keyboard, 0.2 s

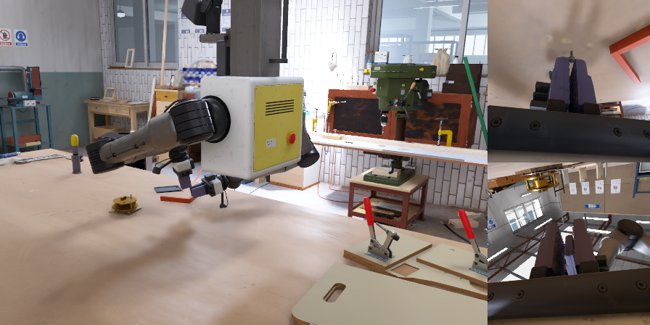R -189 485 1615, -89 24 -39, 40 3 -91, 14. L -220 451 1598, 19 98 9, -40 -1 92, 5. Base. Camera 557, 0 22 98, 100 -1 0

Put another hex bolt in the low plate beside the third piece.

R> d8 r9 w15 i6 q1 l2 L> r5
